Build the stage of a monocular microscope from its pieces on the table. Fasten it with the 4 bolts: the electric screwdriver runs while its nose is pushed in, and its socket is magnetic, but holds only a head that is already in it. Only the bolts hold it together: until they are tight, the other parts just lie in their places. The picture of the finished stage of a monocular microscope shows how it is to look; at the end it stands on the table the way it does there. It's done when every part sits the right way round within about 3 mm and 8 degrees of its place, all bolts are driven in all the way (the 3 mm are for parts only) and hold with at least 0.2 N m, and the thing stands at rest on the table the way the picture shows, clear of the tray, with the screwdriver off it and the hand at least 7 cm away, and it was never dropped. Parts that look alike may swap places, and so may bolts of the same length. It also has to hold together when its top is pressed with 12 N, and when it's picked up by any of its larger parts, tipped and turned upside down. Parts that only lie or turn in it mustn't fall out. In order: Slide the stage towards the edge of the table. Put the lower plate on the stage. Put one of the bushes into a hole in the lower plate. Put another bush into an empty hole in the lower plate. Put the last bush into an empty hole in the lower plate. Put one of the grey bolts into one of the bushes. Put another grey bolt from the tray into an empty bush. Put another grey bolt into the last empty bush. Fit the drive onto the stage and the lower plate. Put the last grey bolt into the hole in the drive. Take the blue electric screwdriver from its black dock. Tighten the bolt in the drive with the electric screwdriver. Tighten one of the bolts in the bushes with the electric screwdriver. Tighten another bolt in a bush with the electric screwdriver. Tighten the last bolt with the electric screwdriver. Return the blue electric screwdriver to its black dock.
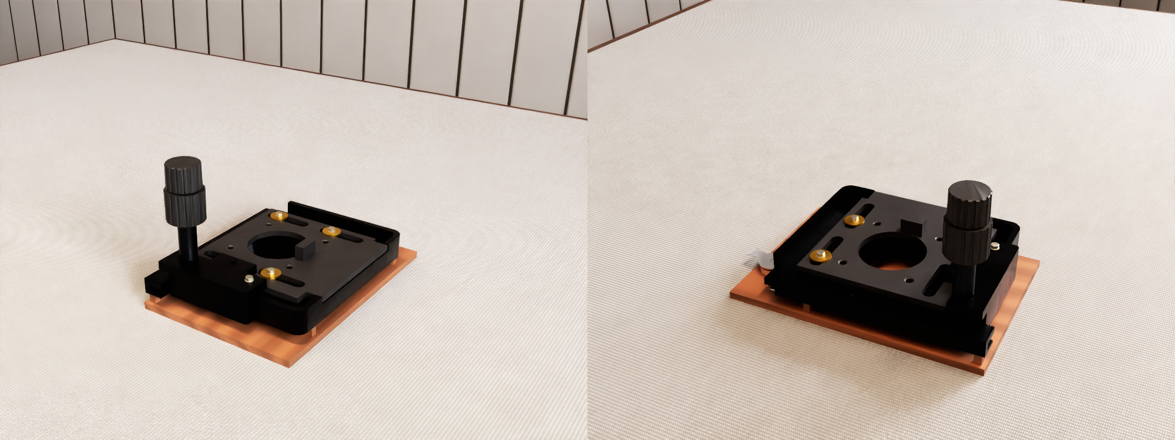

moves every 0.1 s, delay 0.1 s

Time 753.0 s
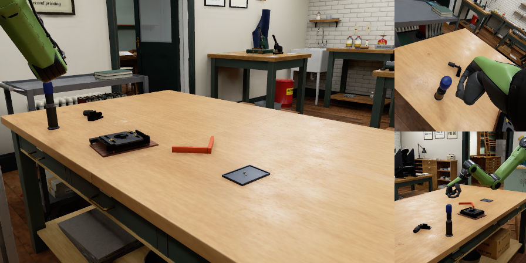C517 R345548590483599503549506587000t518541606i519554608m507544570r490541563e384529508

R498499499500499500500 B569501517
B567501517
R500499499500500500500 B563501516
R502500500 B558501514
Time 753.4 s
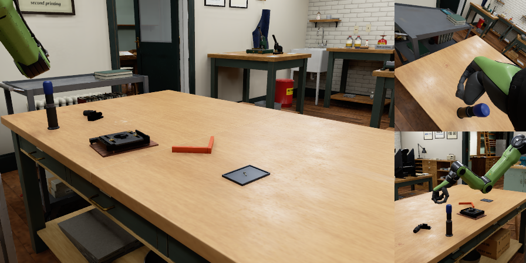C517 R322548608483599502544506589000t518541606i519554608m507544570r490541563e361529532

R503500500500501500500 B551501512
R505499499 B544501510
R505498498501501500500 B536500508
R506499498501501500500 B527500506
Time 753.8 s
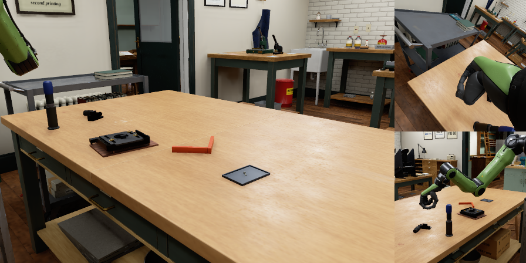C517 R305548623484599502543505590000t518541606i519554608m507544570r490541563e346529547

R506499499 B518500505
R505499499500501500500 B509500503
R505499499500501500500
R505499499500501500500
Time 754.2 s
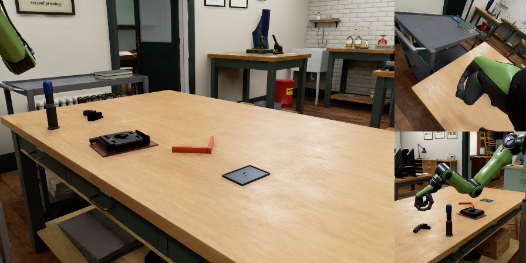C517 R302548626484599503544505590000t518541606i519554608m507544570r490541563e343529551

R505499499500501500500
hold
R500501501500500500500
hold
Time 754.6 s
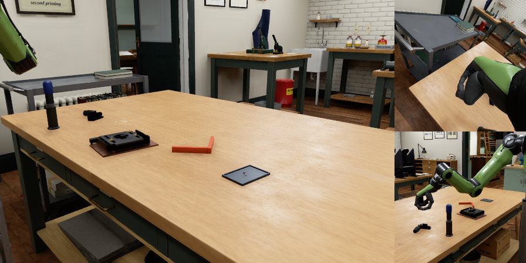C517 R303548626485599503545504589000t518541606i519554608m507544570r490541563e344529551

hold
R500499499
hold
hold
